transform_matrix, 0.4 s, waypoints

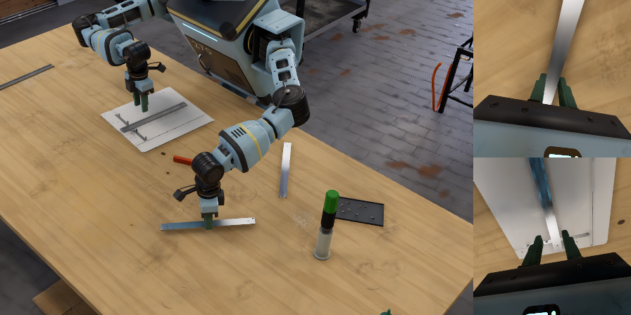R 397 -68 844, 0 -1 -100, 11 99 -1, 38. L 586 463 786, -1 0 -100, -63 -77 1, 24. Base. Camera 1431 1329 2036, -57 -52 -64, -69 72 3
right matrix: -0.994 0.113 -0.002 0.397 0.113 0.994 -0.008 -0.068 0.001 -0.008 -1.000 0.844; gripper: 0.038
left matrix: 0.773 -0.634 -0.011 0.586 -0.634 -0.773 -0.004 0.463 -0.006 0.010 -1.000 0.786; gripper: 0.024
base: 0.000 0.000 0.000

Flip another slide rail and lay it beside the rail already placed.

left matrix: 0.774 -0.634 -0.010 0.587 -0.634 -0.774 -0.004 0.463 -0.006 0.009 -1.000 0.844; gripper: 0.000
